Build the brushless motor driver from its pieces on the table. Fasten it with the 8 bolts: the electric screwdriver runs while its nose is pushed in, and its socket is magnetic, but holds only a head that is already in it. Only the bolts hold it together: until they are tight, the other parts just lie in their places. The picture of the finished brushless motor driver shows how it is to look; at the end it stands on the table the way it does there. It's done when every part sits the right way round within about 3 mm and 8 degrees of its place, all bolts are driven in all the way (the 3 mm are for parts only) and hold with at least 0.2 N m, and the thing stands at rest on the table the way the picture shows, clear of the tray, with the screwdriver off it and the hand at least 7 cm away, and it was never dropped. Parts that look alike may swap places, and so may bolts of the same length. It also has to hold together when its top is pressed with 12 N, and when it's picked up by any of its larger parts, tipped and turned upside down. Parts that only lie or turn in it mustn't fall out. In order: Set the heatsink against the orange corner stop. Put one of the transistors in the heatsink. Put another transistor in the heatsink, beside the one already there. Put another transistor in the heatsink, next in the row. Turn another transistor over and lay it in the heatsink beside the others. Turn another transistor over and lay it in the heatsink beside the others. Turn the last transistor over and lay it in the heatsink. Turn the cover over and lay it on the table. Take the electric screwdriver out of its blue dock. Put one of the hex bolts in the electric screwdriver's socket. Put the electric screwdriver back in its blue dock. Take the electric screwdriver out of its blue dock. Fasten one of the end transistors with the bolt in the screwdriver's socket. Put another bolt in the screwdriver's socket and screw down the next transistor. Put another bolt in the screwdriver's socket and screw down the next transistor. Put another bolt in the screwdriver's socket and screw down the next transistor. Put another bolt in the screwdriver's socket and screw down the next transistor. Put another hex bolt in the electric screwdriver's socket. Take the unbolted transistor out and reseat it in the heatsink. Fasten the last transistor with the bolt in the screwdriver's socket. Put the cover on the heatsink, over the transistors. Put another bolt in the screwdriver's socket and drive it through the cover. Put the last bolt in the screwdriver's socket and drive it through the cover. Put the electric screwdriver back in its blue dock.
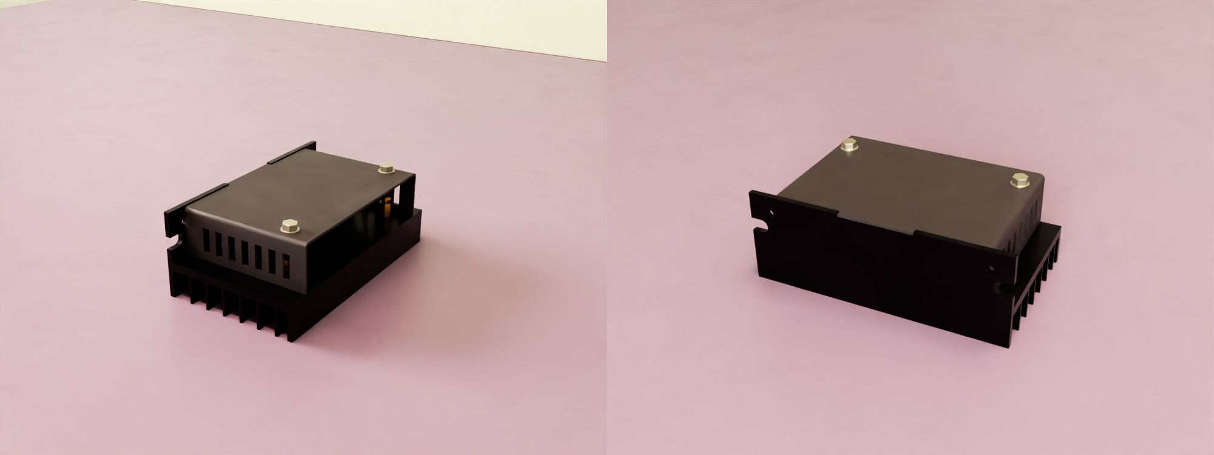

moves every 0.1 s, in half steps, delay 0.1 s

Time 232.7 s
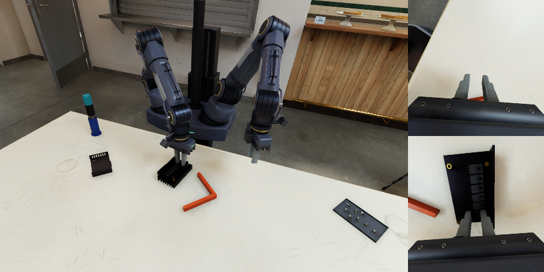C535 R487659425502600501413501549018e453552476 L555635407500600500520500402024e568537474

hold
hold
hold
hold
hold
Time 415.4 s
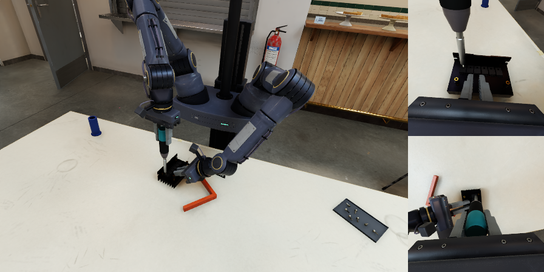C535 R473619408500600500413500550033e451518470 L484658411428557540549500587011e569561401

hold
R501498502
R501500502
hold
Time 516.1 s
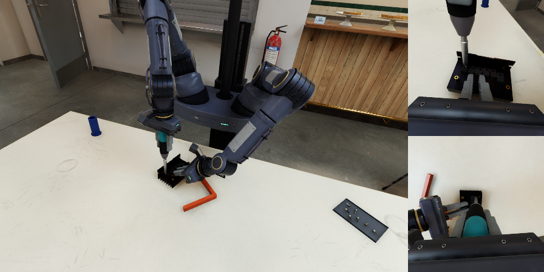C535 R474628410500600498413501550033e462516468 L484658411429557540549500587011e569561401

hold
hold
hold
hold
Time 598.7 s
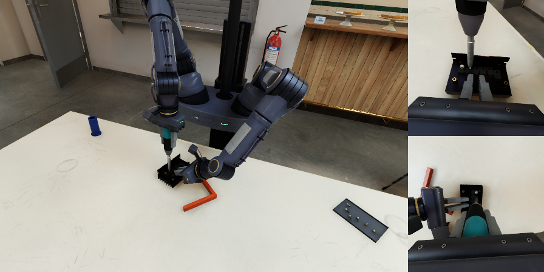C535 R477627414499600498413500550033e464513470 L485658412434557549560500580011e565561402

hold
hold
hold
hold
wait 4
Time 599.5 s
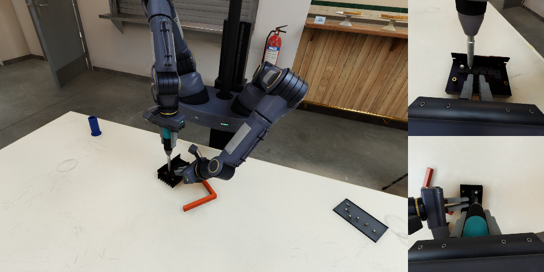C535 R477627414499600498413500550033e464513470 L485658412434557549560500580011e565561402

hold
hold
hold
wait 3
R500498500
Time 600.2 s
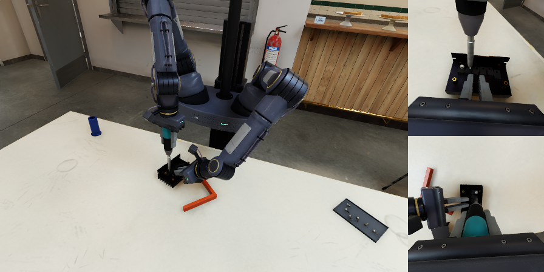C535 R477627414499600498413500550033e464513470 L485658412434557549560500580011e565561402

hold
hold
R499496502
hold
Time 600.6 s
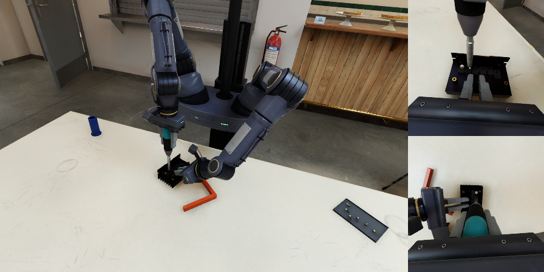C535 R477627414499600498413500550033e464514470 L485658412434557549560500580011e565561402

R499496502
R498496501
hold
hold
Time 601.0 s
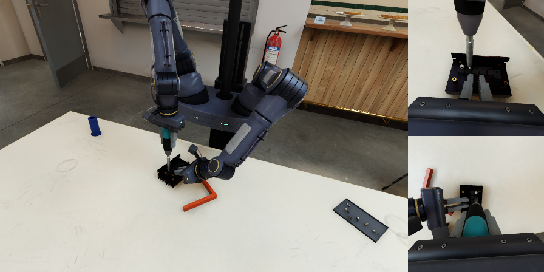C535 R476627414499600498413500550033e464514470 L485658412434557549560500580011e565561402

R501498502
hold
R501500502
hold
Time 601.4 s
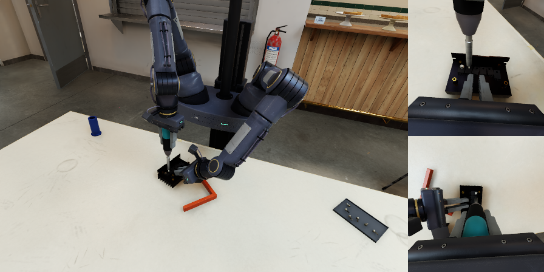C535 R476627414499600498413500550033e464514470 L485658412434557549560500580011e565561402

R501500502
R501500502
R501500502
R501500502
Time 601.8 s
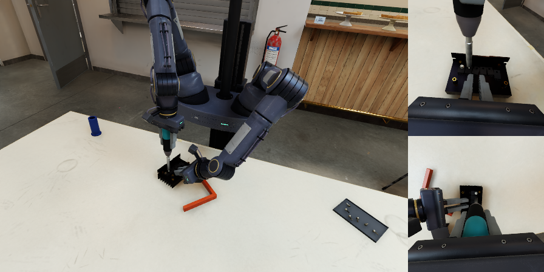C535 R476628414499600498413500550033e464514469 L485658412434557549560500580011e565561402

R501500502
hold
hold
hold
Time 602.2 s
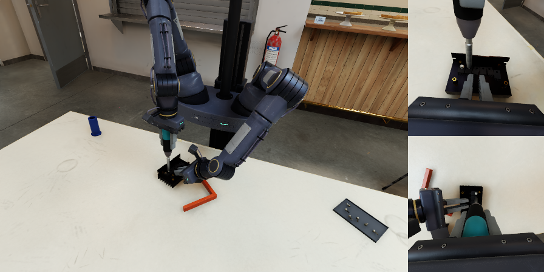C535 R476628414499600498413500550033e464514469 L485658412434557549560500580011e565561402

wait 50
L501500502
R501498502 L499502502
L499504502
R501502502
R501504502 L502506501
R501506502
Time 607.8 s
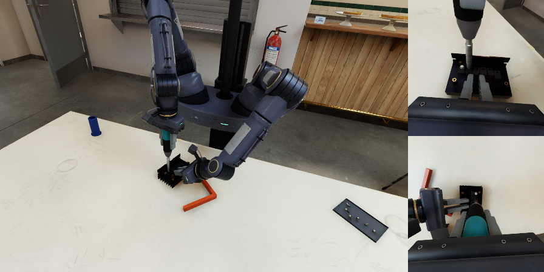C535 R476629414499600498413500550033e464514469 L484658412434556549560500580011e565561402

R501508502
R501508502 L501506502
R499508502
hold
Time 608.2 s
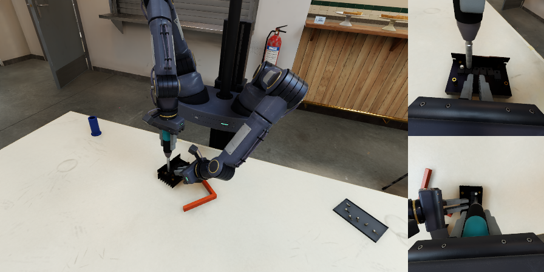C535 R476629414499600498413500550033e465515468 L484658412434556549560500580011e565561401

hold
hold
hold
hold
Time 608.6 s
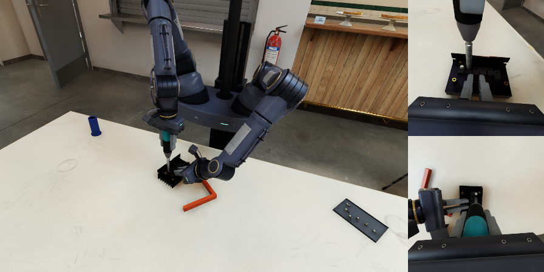C535 R476630414499600498413500550033e464515468 L484658412434556549560500580011e565562401

hold
hold
hold
hold
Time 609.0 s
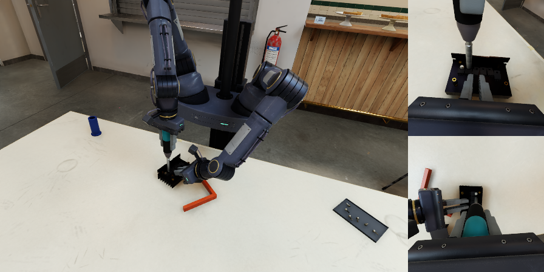C535 R476630414499600498413500550033e464515468 L484658412434556549560500580011e565562401

hold
hold
hold
hold
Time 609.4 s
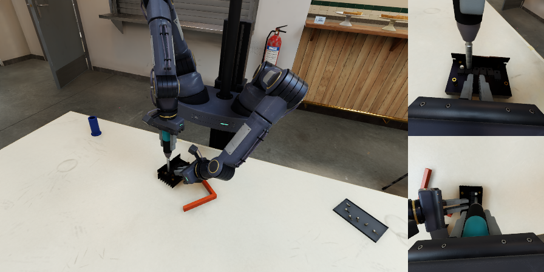C535 R476630414499600498413500550033e464515468 L484658412434556549560500580011e565562401

R501504502
R501506502
hold
hold
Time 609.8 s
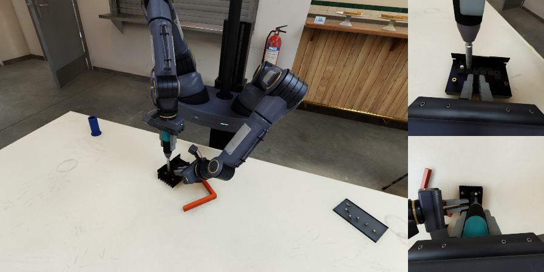C535 R476630414499600498413500550033e465515468 L484658412434556549560500580011e565562401

R499506502
hold
hold
hold
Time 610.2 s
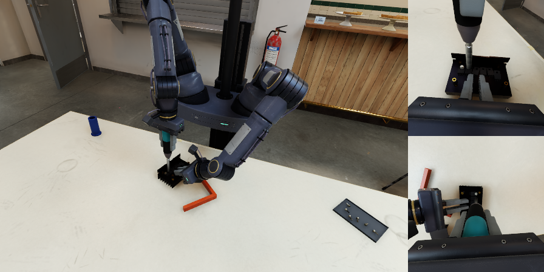C535 R476630414499600498413500550033e464515468 L484658412434556549560500580011e565562401

hold
R501506502
hold
hold
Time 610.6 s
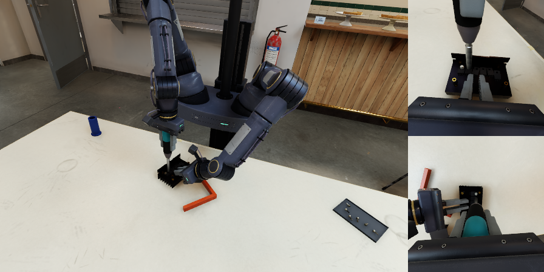C535 R476630414499600498413500550033e464515468 L484658412434556549560500580011e565562401

hold
hold
R499506502
hold
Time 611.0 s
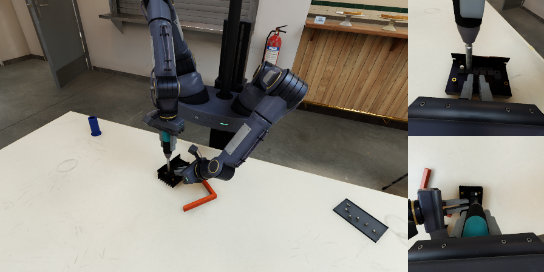C535 R476630414499600498413500550033e465515467 L484658412434556549560500580011e565562401

hold
hold
R501506502
hold
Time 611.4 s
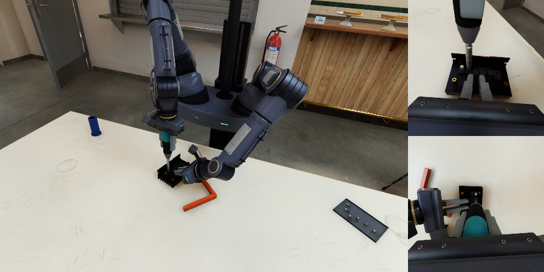C535 R476631414499600498413500550033e464515467 L484658412434556549560500580011e565562401

hold
hold
hold
hold
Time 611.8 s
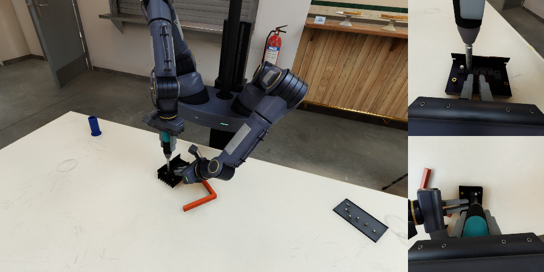C535 R476631414499600498413500550033e465515467 L484658412434556549560500580011e565562401

hold
hold
hold
hold
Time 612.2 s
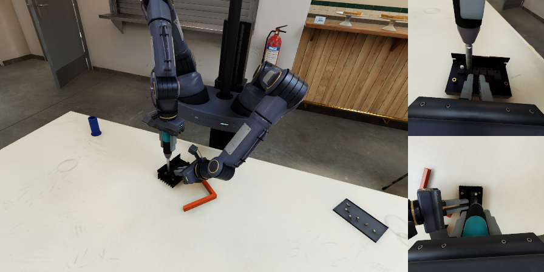C535 R476631414499600498413500550033e465515467 L484658412434556549560500580011e565562401

R501500502
R501496502
R501496502
R501498502
hold
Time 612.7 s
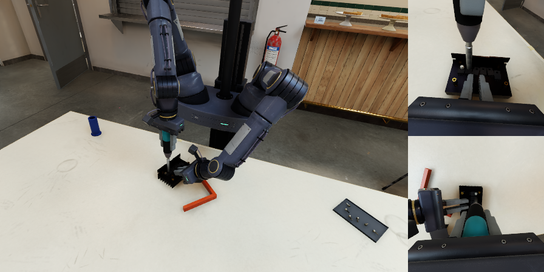C535 R476630414499600498413500550033e464515468 L484658412434556549560500580011e565562401

hold
hold
hold
hold
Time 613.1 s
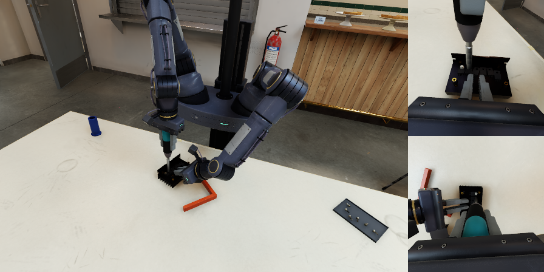C535 R476630414499600498413500550033e465515468 L484658412434556549560500580011e565561401

hold
hold
hold
hold
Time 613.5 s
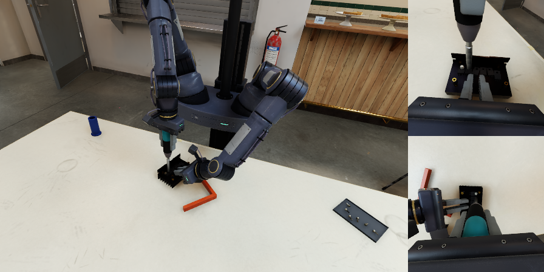C535 R476630414499600498413500550033e465515468 L484658412434556549560500580011e565561401

hold
hold
hold
hold
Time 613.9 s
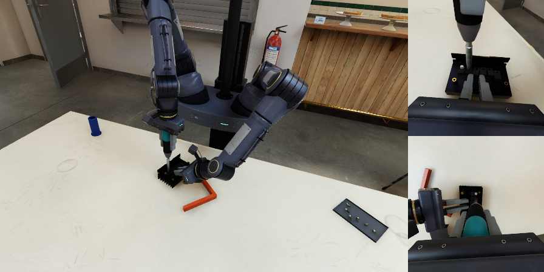C535 R476630414499600498413500550033e465515468 L484658412434556549560500580011e565561401

hold
hold
hold
hold
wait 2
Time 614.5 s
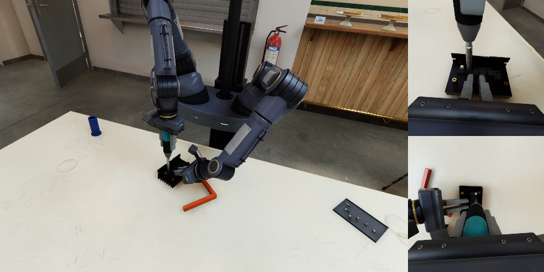C535 R476630414499600498413500550033e465515468 L484658412434556549560500580011e565561401

hold
hold
hold
hold
hold
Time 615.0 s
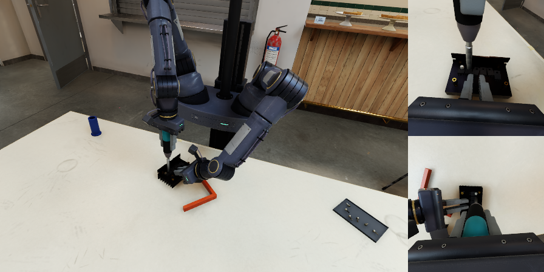C535 R476630414499600498413500550033e465515468 L484658412434556549560500580011e565561401

hold
hold
hold
hold
hold
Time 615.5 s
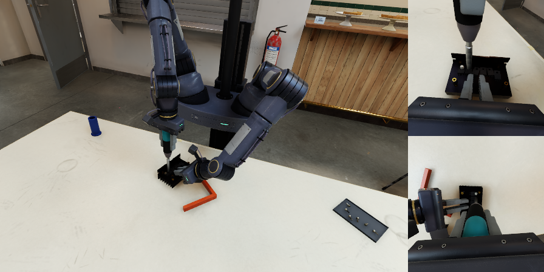C535 R476630414499600498413500550033e465515468 L484658412434556549560500580011e565561401

hold
hold
hold
hold
hold
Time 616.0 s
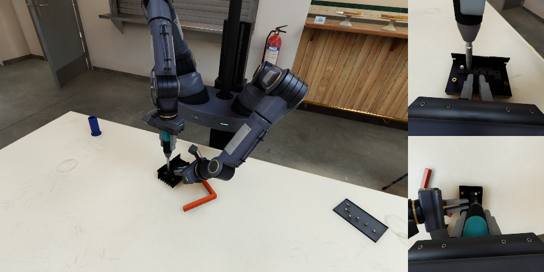C535 R476630414499600498413500550033e465515468 L484658412434556549560500580011e565561401

hold
hold
hold
hold
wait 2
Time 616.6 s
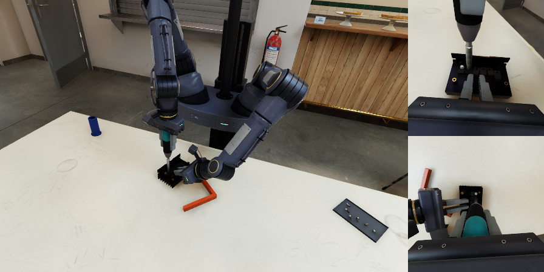C535 R476630414499600498413500550033e465515468 L484658412434556549560500580011e565561401

hold
hold
hold
hold
hold
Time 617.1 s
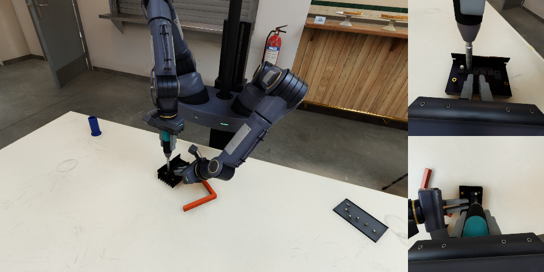C535 R476630414499600498413500550033e465515468 L484658412434556549560500580011e565561401

hold
hold
hold
hold
hold
